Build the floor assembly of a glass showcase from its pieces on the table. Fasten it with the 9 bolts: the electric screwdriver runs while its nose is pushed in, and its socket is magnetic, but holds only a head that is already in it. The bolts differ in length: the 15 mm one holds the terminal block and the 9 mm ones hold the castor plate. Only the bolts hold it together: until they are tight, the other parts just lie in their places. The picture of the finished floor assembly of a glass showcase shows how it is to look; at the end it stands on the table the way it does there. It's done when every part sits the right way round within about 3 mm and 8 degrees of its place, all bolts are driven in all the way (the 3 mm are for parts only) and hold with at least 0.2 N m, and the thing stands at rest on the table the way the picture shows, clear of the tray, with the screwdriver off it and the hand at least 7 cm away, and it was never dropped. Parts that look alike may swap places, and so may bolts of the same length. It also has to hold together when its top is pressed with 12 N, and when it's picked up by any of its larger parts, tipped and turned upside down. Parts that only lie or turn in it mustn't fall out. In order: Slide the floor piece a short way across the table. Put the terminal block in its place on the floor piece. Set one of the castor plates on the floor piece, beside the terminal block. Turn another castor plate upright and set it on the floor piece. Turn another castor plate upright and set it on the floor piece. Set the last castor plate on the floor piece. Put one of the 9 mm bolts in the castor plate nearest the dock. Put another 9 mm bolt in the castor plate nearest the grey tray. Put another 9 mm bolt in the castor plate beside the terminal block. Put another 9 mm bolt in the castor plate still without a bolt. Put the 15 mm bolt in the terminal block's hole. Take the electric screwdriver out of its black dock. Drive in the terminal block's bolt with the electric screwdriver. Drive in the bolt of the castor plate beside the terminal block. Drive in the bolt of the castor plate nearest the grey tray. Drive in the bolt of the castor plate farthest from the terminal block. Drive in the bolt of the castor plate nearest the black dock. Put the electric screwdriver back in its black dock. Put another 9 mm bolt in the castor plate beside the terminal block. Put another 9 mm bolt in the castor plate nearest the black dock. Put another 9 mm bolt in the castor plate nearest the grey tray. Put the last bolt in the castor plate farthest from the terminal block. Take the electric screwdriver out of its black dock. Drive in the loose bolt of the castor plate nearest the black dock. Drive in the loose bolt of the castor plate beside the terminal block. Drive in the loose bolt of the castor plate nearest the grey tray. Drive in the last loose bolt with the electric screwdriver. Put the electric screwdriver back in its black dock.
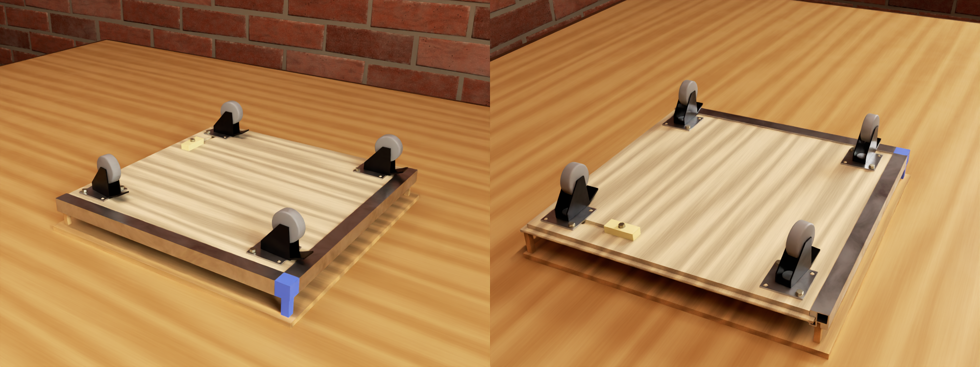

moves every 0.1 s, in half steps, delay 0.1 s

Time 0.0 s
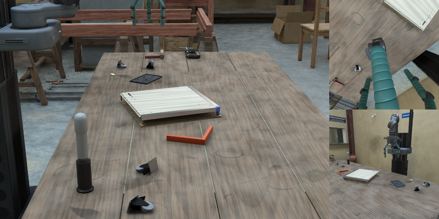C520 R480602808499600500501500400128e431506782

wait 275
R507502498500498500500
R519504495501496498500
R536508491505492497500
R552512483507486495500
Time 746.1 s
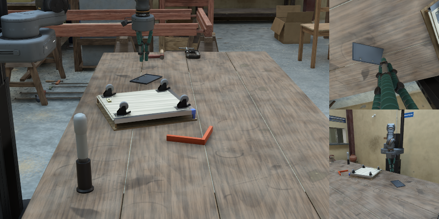C520 R473640805499600507549506413014e436528773

R501506562494442495500
R489510555497450495500
R479518545499460494495
R475528531501472493500
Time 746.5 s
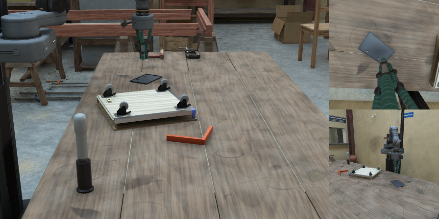C520 R472642818500600502581501441013e435536782

R474540520501484493500
R477554509502494494500
R485560506503498497500
R495560503
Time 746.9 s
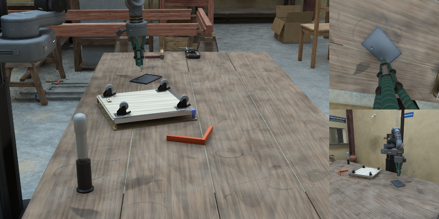C520 R467652822505600503587497450007e432539787

R502552501501500498500
R503540500
R502524501
R502514501
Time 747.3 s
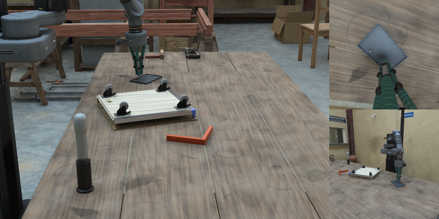C520 R467662822505600503587497450007e434546789

hold
R500502500
hold
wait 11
R499504502500492500500
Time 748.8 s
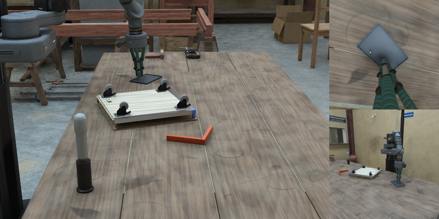C520 R467664822505600503587497450007e434548790

R496506502500480500500
R496508505500476500500
R496506505500484500500
R499504502
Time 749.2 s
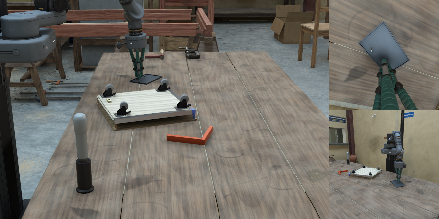C520 R466665823505600504592497461007e434549790

R500504500
R502504501
R500504503
R500506500
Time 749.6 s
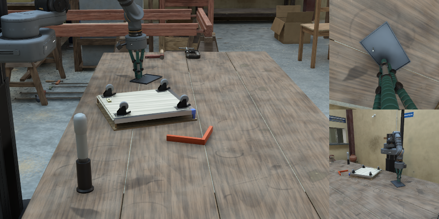C520 R466666823505600504593497463007e434549790

R498506499
R500500500
hold
hold
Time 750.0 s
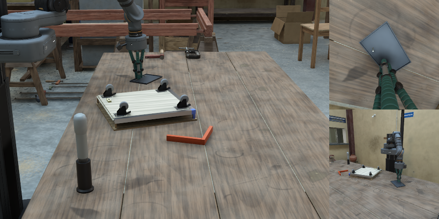C520 R466666823505600504593497463007e434550790

hold
hold
hold
hold
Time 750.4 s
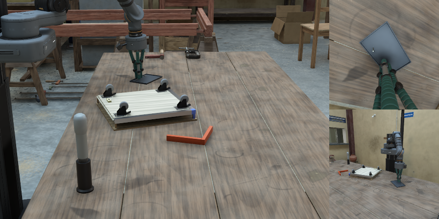C520 R466666823505600504593497463007e434550790

hold
R498502499
hold
R500502497
R502502494
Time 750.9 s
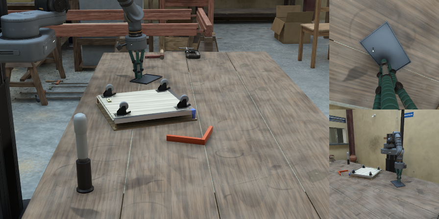C520 R466666823505600504593497463007e434550790

R505504491
R505502491
R504502493
R504502495
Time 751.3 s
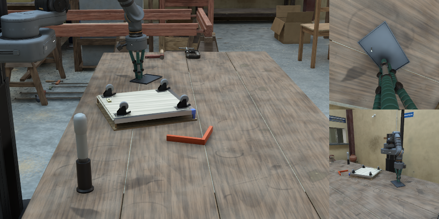C520 R466666822505600504593497463007e435549790

hold
R501502498
hold
hold
hold
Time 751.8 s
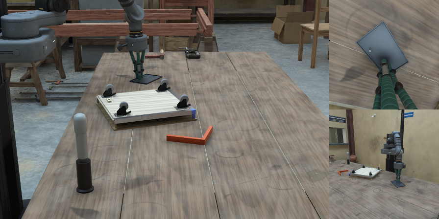C520 R467666821505600504593497463007e435549789

R500498500
R502496501499500502500
R503492503496500505500
R503492503496500507508
R502494501496500507500
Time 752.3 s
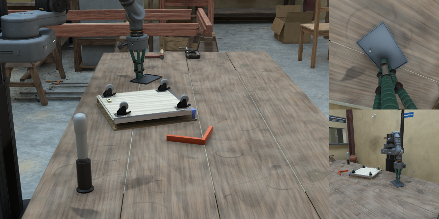C520 R467665821503600503593498463007e436550789

R502496501496500505500
R502498501497500503500
hold
hold
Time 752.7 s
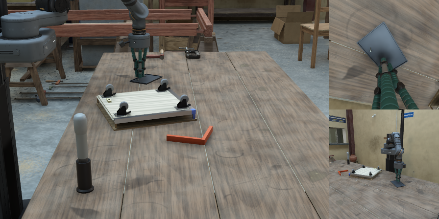C520 R467664821499600500593501463015e437552789

hold
hold
hold
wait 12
R498504499500496500500
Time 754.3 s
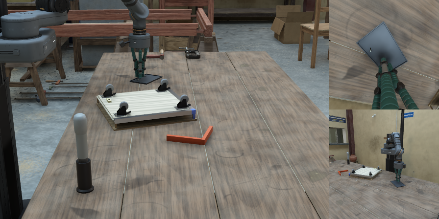C520 R467664821499600500593501463015e437552789

R498506499500494500500
R498508499500494500500
R498506499502494501500
R500506500
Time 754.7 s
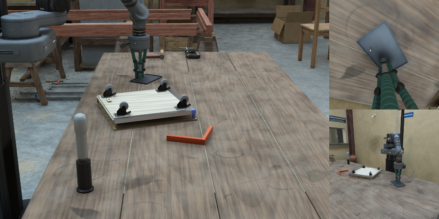C520 R467665821499600500594501466015e437553789

R500506500
R500506500
R500506500
R500506500
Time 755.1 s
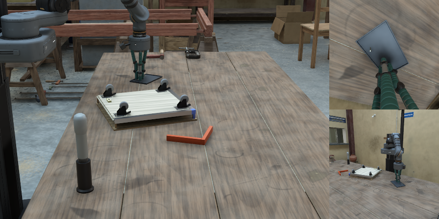C520 R467667821498600501595502468015e438554789

R500508500
R499508502
R500500500
hold
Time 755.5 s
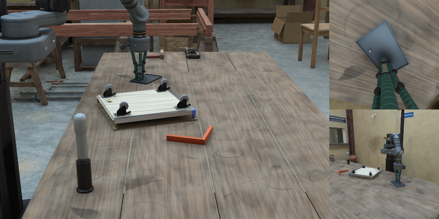C520 R467667821498600501594502467015e438555789

hold
hold
hold
hold
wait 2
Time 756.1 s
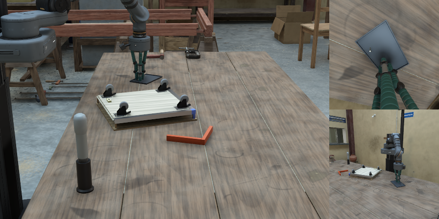C520 R467667821498600501595502467015e438554789

hold
hold
R500500500500500500496
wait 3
R499500502500500500497
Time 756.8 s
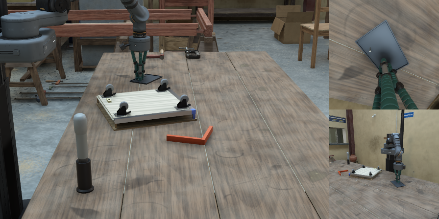C520 R467667821498600501595502467011e438554789

hold
hold
hold
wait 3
R500496500
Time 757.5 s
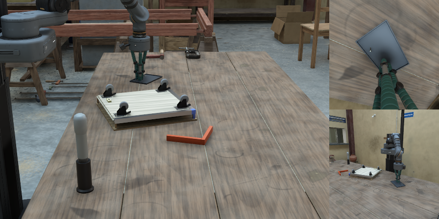C520 R467667821498600501595502467009e438554789

R500492500
R498486499
R500478500
R502466501
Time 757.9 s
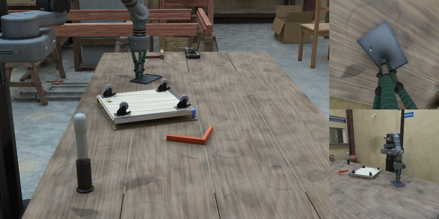C520 R467666821498600501595502467009e437553789

R500454500
R500442500
R501434498
R501428498
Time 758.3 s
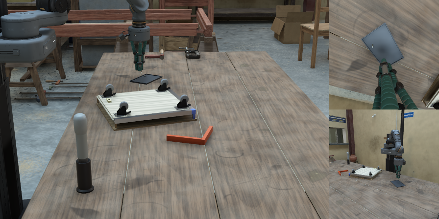C520 R467654821498600501595502467009e436545787

R500428500
R500438500
R500454500
R500476500
